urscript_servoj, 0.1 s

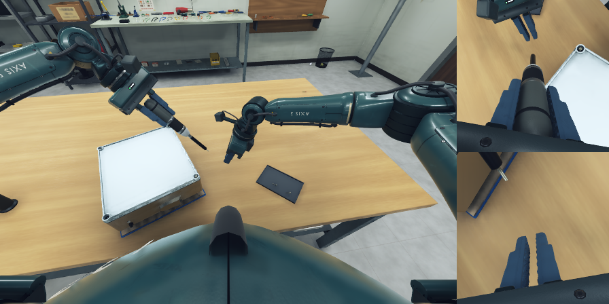R joints 89 22 -106 88 -81 55 -16, 480 2 86, 0 35 -94, 98 -20 -7, 10. L joints 92 55 -84 95 -61 73 -89, 487 173 255, 1 -59 -81, -79 48 -37, 29. Torso joints 362. Base. Head 0 48. Camera 109 0 529, 67 0 -74, 0 -100 0
servoj([1.5466, 0.3839, -1.8450, 1.5328, -1.4095, 0.9583, -0.2790]) # right
rq_move(232) # right
servoj([1.6031, 0.9639, -1.4727, 1.6610, -1.0633, 1.2789, -1.5618]) # left
rq_move(187) # left
set_torso([0.362])
set_base([0.000, 0.000, 0.0000])
set_head([0.0005, 0.8356])

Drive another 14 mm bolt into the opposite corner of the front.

servoj([1.5796, 0.4348, -1.8923, 1.6062, -1.4293, 0.9585, 0.1071]) # right
servoj([1.7335, 0.9511, -1.4922, 1.6098, -1.0535, 1.4171, -1.3478]) # left
rq_move(219) # left
set_torso([0.365])
set_base([0.000, 0.000, 0.0004])
